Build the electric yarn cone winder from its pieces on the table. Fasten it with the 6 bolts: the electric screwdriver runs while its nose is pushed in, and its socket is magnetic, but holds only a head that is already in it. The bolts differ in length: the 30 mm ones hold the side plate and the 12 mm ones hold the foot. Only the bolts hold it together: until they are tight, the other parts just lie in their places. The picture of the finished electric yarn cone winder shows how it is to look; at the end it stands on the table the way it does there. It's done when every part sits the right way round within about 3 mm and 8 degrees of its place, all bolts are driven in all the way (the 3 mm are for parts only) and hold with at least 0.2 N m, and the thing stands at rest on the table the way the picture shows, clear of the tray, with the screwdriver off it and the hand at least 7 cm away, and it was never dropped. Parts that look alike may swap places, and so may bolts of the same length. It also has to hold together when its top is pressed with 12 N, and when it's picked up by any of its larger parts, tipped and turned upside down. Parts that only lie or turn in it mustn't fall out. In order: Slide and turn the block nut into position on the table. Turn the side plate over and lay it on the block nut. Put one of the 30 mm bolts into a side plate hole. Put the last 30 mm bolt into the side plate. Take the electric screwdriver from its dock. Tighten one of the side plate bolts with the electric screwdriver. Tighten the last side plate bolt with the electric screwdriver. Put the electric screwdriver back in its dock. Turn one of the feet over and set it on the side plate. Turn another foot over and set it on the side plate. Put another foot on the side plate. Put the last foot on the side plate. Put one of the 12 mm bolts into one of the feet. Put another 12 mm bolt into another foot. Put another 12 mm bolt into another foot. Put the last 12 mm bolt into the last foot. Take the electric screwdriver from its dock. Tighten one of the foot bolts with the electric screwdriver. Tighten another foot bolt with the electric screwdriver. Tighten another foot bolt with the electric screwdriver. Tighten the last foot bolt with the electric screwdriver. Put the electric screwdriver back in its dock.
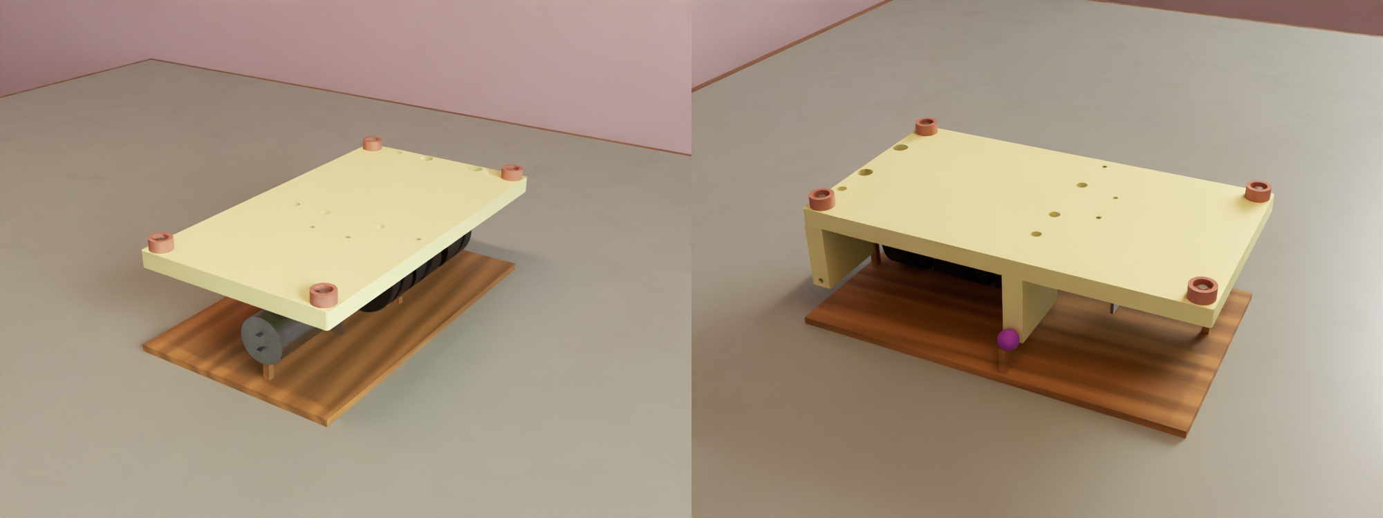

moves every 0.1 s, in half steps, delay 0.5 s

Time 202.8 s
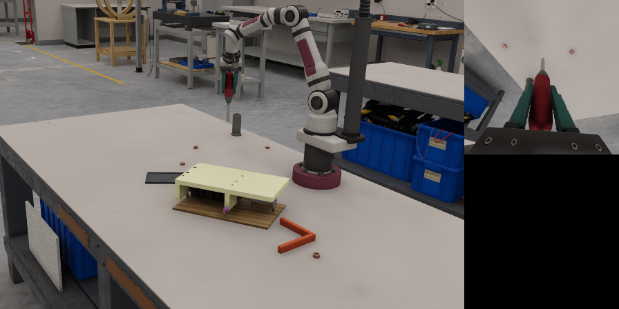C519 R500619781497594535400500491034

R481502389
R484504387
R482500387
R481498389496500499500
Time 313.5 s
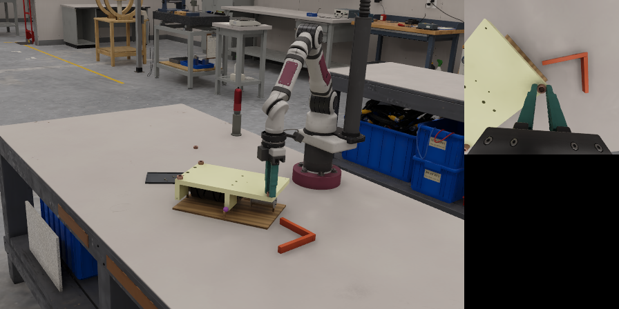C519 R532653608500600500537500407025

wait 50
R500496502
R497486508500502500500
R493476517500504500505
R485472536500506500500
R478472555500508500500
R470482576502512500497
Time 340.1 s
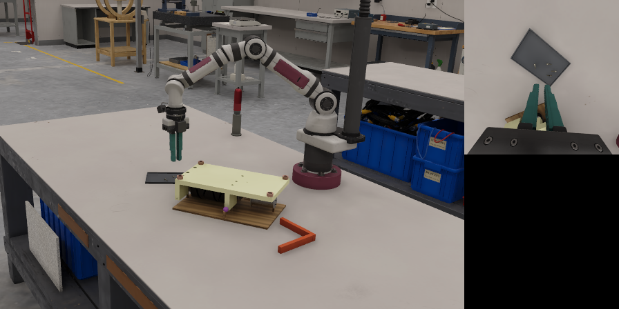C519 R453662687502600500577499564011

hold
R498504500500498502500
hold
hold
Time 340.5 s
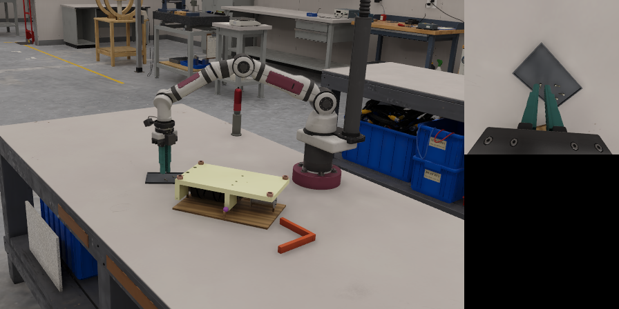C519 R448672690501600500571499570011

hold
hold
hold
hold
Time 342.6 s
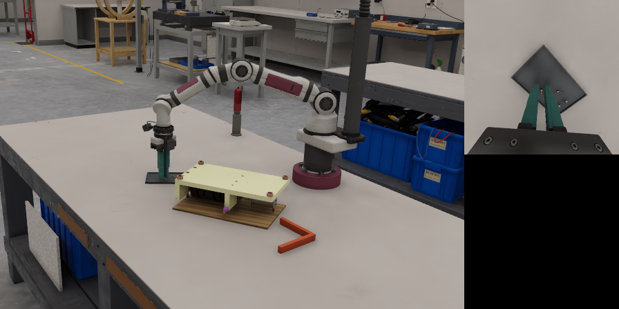C519 R447675690500600500570500571011

hold
R500500500500500500489
hold
hold
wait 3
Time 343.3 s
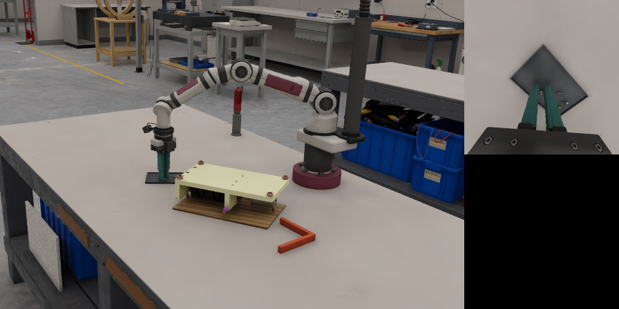C519 R447676690500600500570500571011

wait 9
R500492500
R502478498502500502500
R507464493505500505500
R513458486511500508500
R520458477516500513500
R528462470521500520500
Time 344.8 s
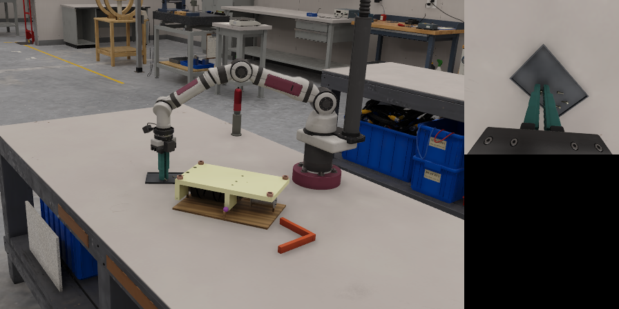C519 R447675690500600500570500571006

R530466469524502525500
R530472469526502525500
R526472468528500525500
R522470469528500527500
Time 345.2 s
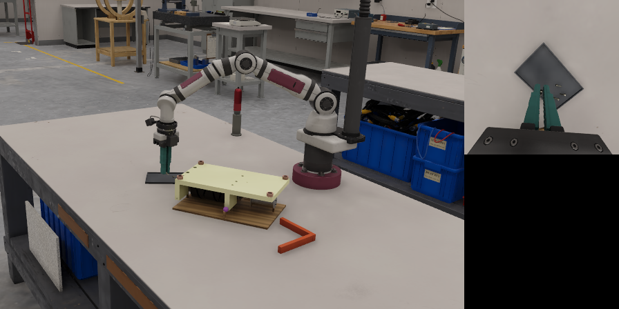C519 R450668687493600507570500571006

R516470468528502527500
R512470468528502527500
R510470465528502527500
R509470461528500527500
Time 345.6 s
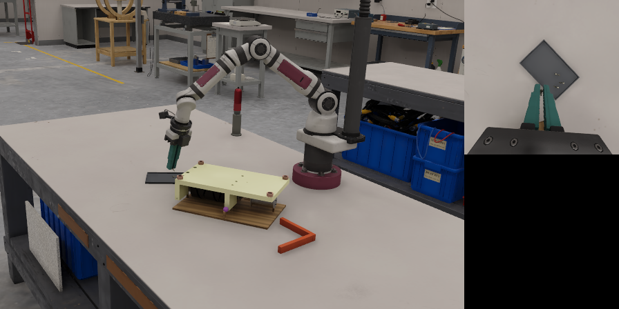C519 R456660680472592527570500571006

R504470454527500529500
R501472447527500529500
R504474444527502529500
R507476436528500527500
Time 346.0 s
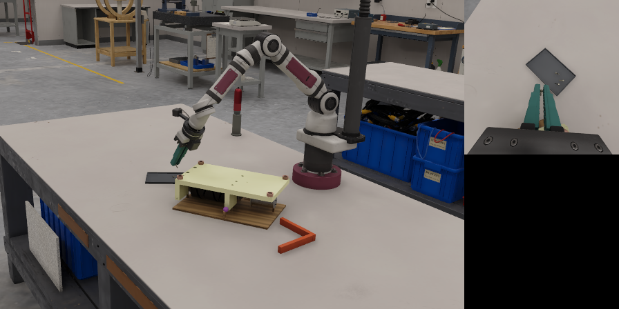C519 R459654673455578544571501571006

R509478428530500528500
R509480424529500530500
R514486423527500529500
R518494424526500525500
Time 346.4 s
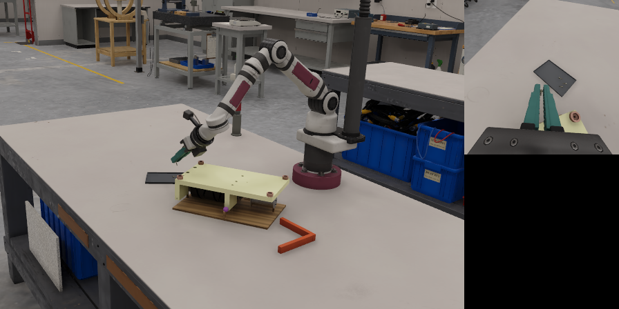C519 R459648663443560556571501571006

R520502433520500522500
R517508448515500517500
R510512465512500510500
R505514485
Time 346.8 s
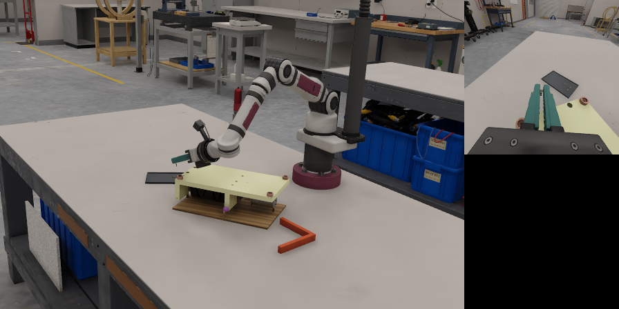C519 R461644648433535566571501571006

R503512494
hold
R500502500500500500500
hold
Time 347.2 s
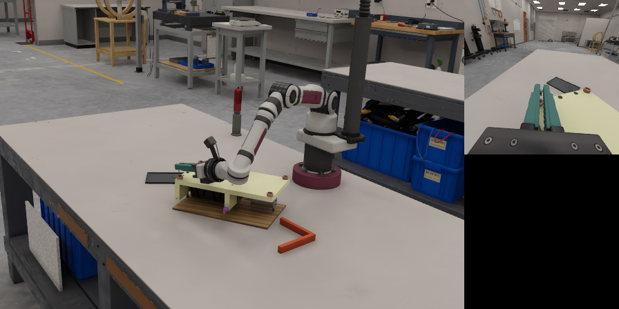C519 R465645636431518570571501570006

hold
hold
hold
hold
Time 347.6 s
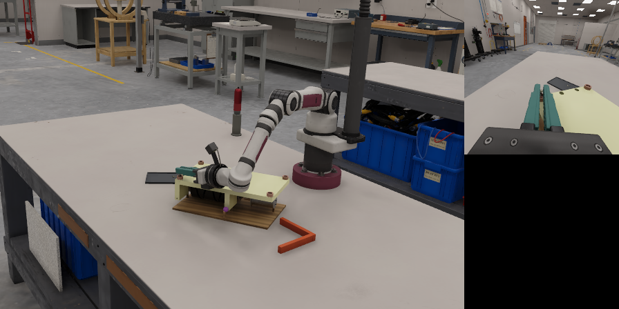C519 R465646636430518569571501571006

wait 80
R502502500497500504500
R502504500495500503500
hold
hold
hold
hold
hold
hold
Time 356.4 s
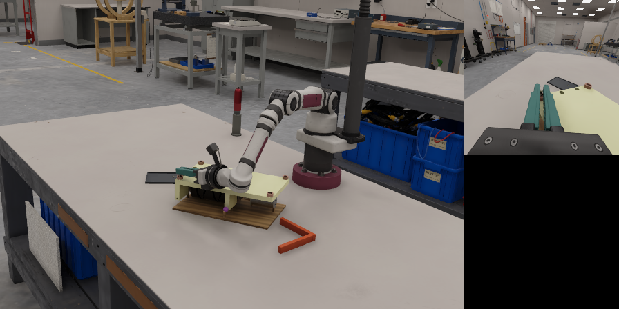C519 R465647636430518569571504571006

R500500500498500502500
hold
hold
hold
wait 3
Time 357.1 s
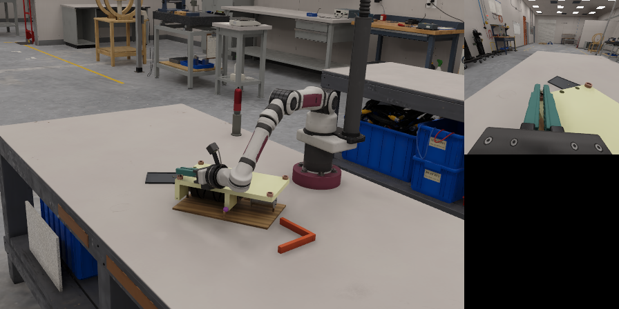C519 R465647636430518569571505571006

hold
R500500500502500500500
hold
hold
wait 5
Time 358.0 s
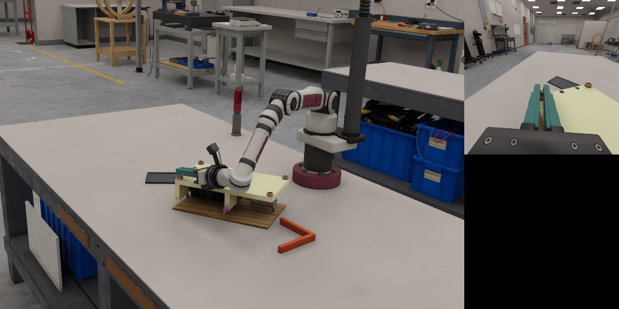C519 R465647636430517569571504571006

hold
hold
hold
hold
hold
hold
R502500500
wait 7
R500502498
R500504498
R500504500
hold
R500504500
R500504500
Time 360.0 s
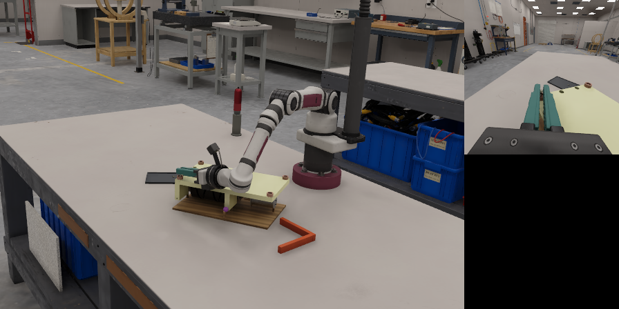C519 R466647636430517569571504571006

R500506500
hold
hold
hold
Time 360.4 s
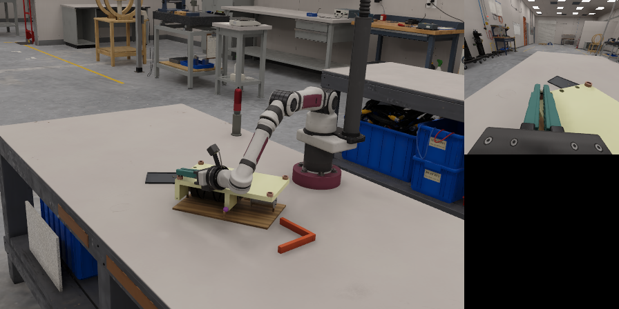C519 R466648636430517569571504571006

hold
hold
hold
R498498500
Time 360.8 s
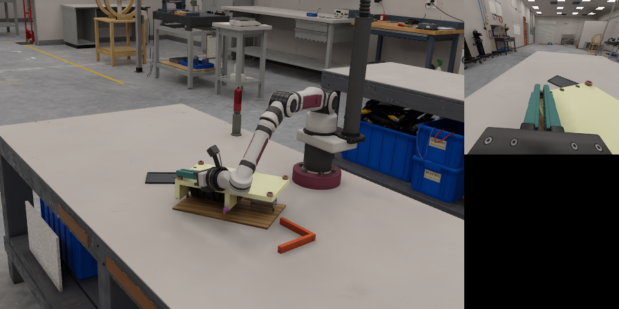C519 R466648636430517569571504571006

R498498500498500500500
R498498500
hold
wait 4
R500500502500500498500
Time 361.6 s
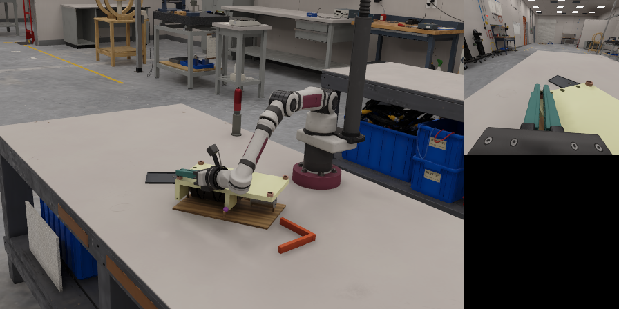C519 R465648636430518569571505571006

R500500502501500496500
hold
hold
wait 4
R500502500
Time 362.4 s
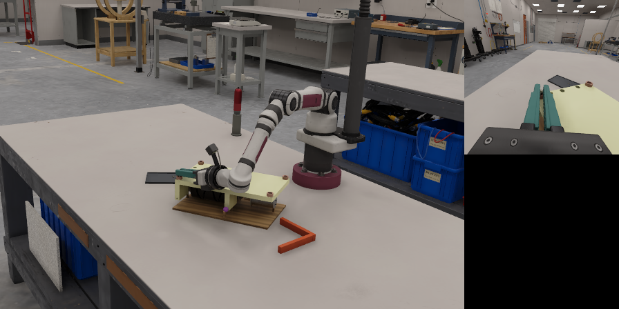C519 R465648636430519569571504571006

R500504500
R500504500
R500504500
hold
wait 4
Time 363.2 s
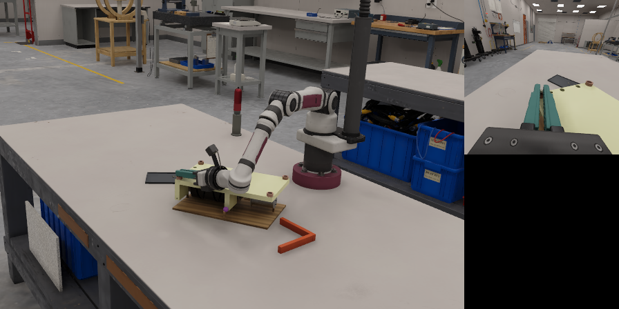C519 R465649636430519569571503571006

R500500500500500500514
hold
hold
R500500500500500500497
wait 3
R500500500500500500511
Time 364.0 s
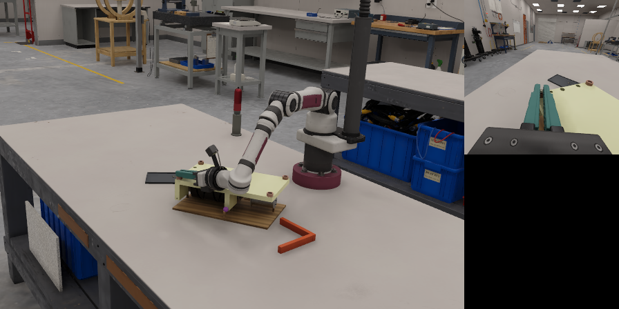C519 R465649636430519569571504571019

hold
hold
hold
hold
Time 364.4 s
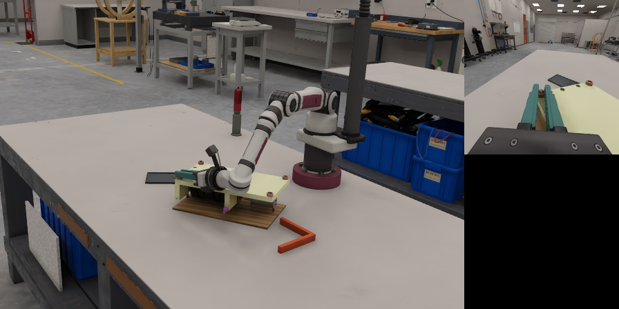C519 R465649636430519569571503571007

hold
hold
hold
hold
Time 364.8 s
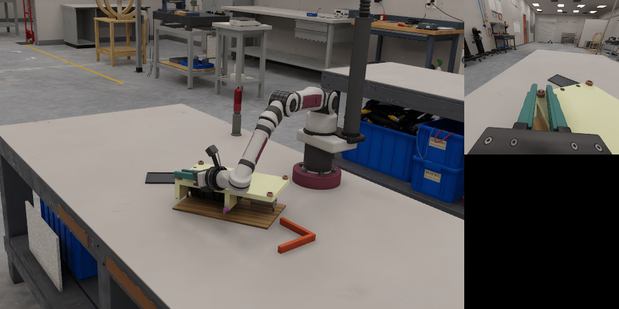C519 R465649636430519569571503571019

hold
hold
hold
hold
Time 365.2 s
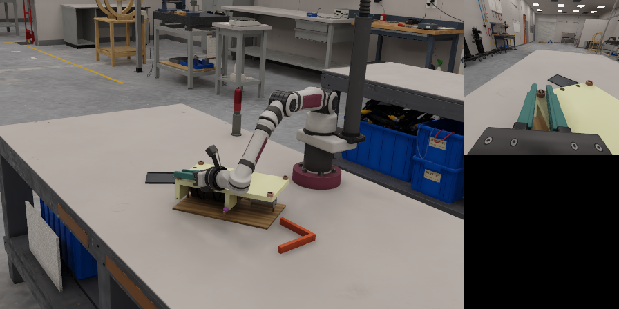C519 R465649636430519569571503571019

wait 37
R500496500
R498486502498502500500
R497478504496504501500
R497476508489506504500
R496480511484510507500
R495486515478516510500
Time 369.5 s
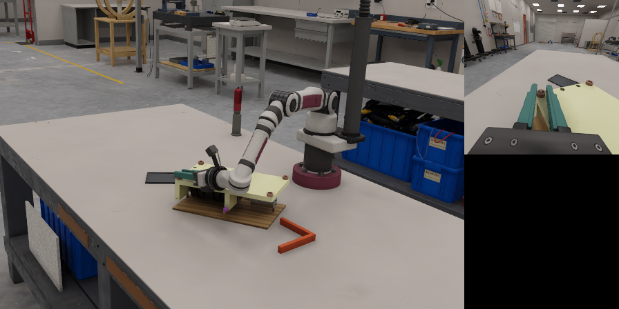C519 R465649636430519569571503571019

R493494519473520513493
R493498519471520515500
R493500519473520515500
R494502519473522515500
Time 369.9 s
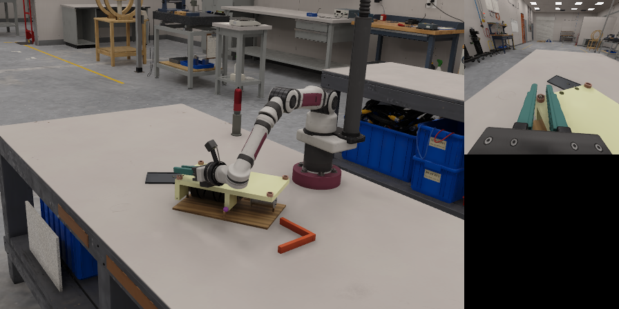C519 R465645637432522570573509568019

R494502521473524515500
R494502521473524515500
R492504521472524517500
R494504519474524518500
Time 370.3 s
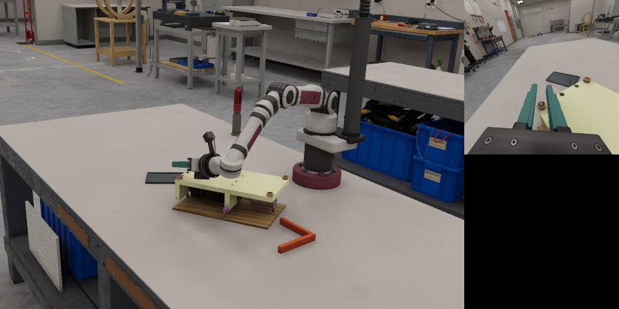C519 R463644641439529574579528554012

R494504519475524516500
R497504518475524516500
R497504518476526518500
R494504519476526518500
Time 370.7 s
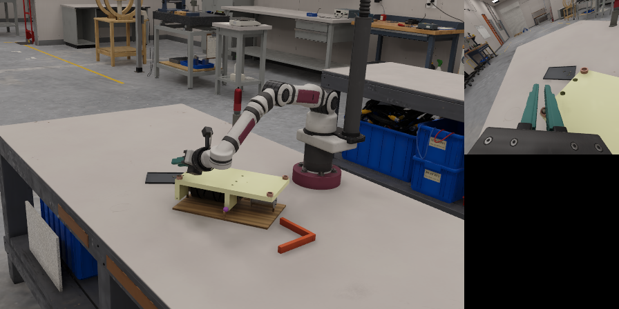C519 R462644645449538577582548530012

R494504519479526517500
R495504517479526517500
R495506517478528518500
R495506517478528518500
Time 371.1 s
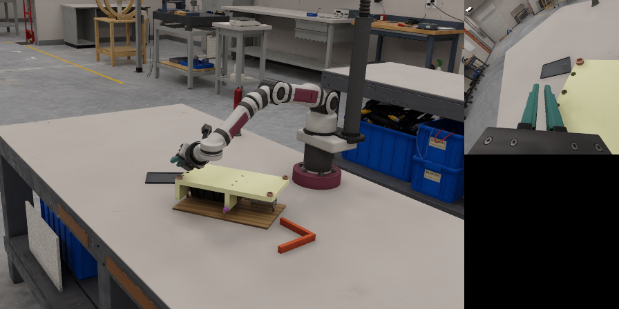C519 R461645649458546578579561506012

R497506518480528519500
R497504518481528517500
R495504517481528517500
R497504518480528519500
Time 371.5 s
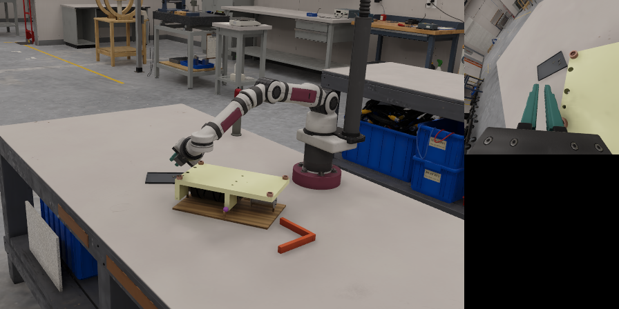C519 R460646653465553578571569485012

R497504518482530519500
R497506518483530517500
R497508518483530517500
R497506516483530517500
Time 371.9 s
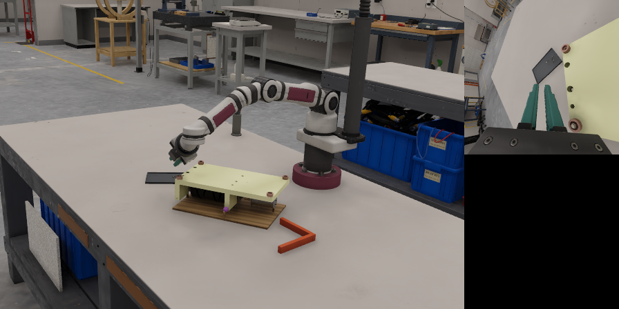C519 R459647656474560576555574461012

R497506516485532518500
R497506518485532518500
R497506518485532518500
R495504517485530516500
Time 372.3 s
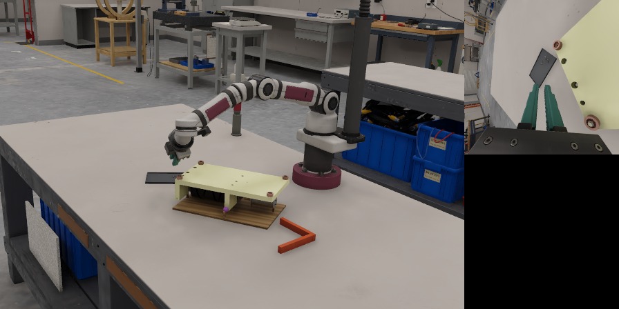C519 R458648660482567572532573440012

R495506515485532516500
R497506516487532516500
R497506516487532518500
R497508516487532518500
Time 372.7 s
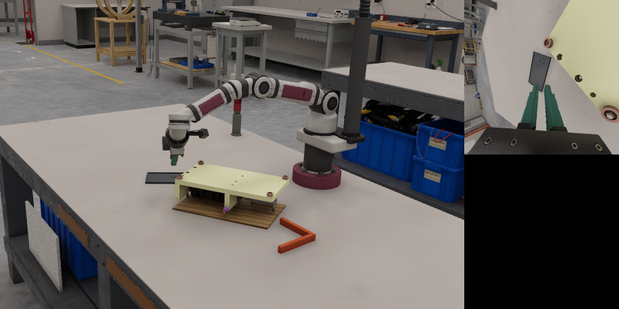C519 R458650664488572568511569429012

R499508516487534516500
R497508516487534514500
R495508515489534514500
R497508516489534516500
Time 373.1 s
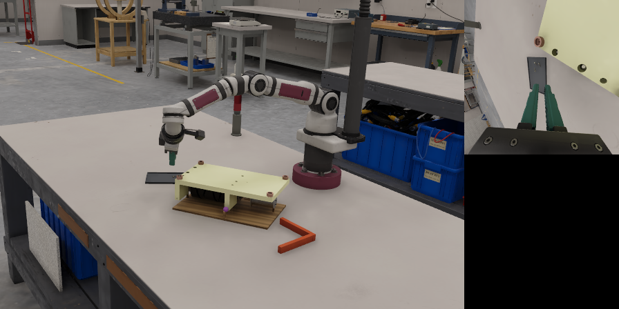C519 R457651667494578563486562423012

R499508516489534516500
R497508516489534514500
R498508514490534512500
R498508514489534514500
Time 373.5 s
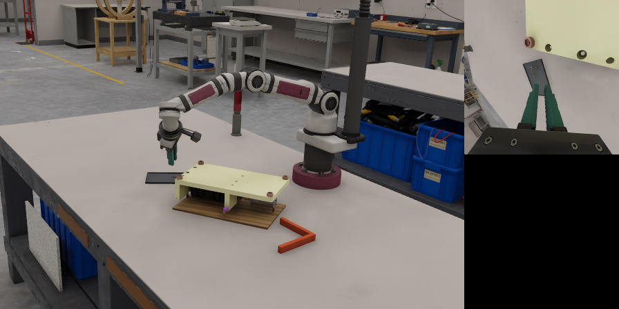C519 R457652670499583556460552424012

R498508514489536514500
R498506514489536514500
R498506514490536512500
R498508514492534513500
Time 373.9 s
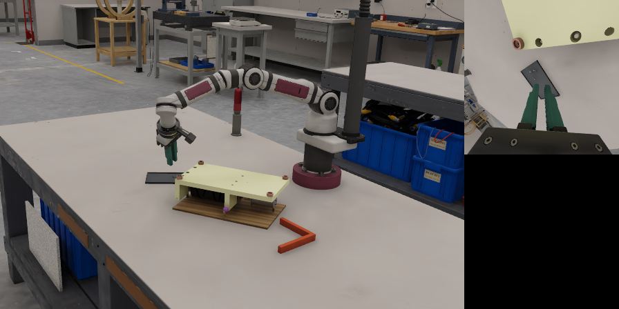C519 R456654673503587550437541433012

R498508514492534513500
R498508514492536513500
R497508516490536512500
R497508516490536510500
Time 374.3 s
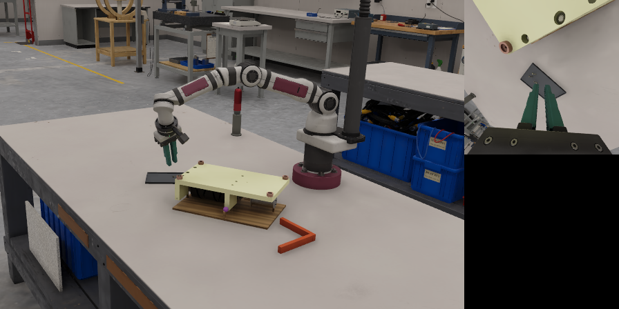C519 R456656676506590542419529449012

R497508516492536511500
R498510514492536511500
R498510514492536511500
R498508514492536511500
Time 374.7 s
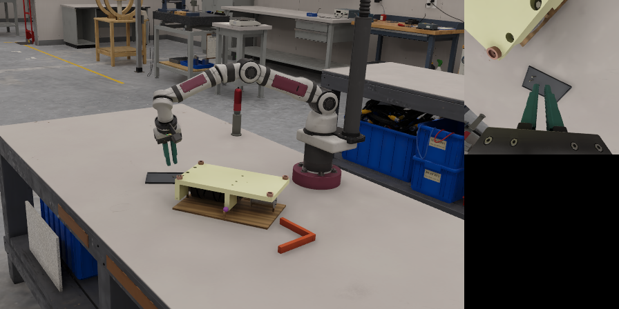C519 R455658679507593535406518471012

R497508516492538511500
R497508516492538509500
R498508514492536509500
R498508514492536509500
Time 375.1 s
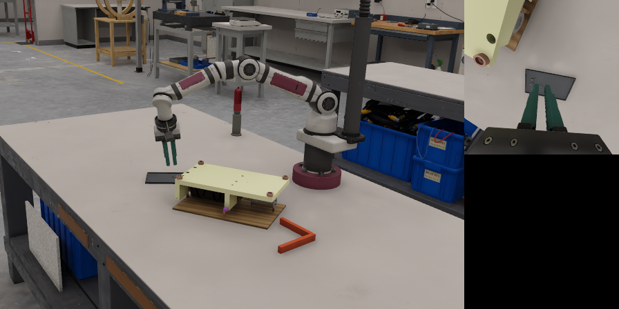C519 R455660682508596527401510495012

R498510514492538509500
R498510514492538509500
R499510514490536508500
R499510514491536506500
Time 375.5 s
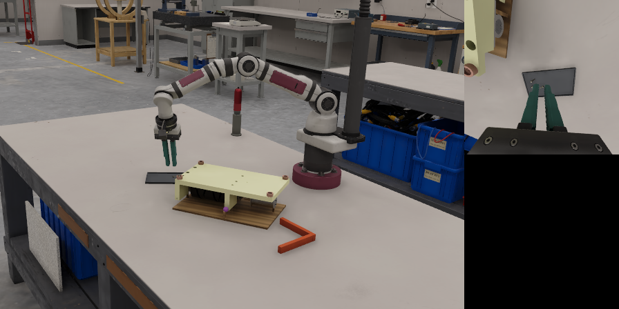C519 R454661685508598520402503522012

R498510514493538507500
R498510514493538507500
R499510514493538507500
R499514514493536507500
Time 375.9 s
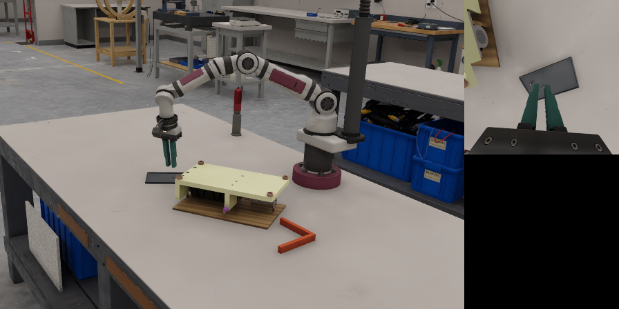C519 R454663688506599513412499547012

R498516514493532505500
R498522510493524503500
R499528508495518503500
R499530504
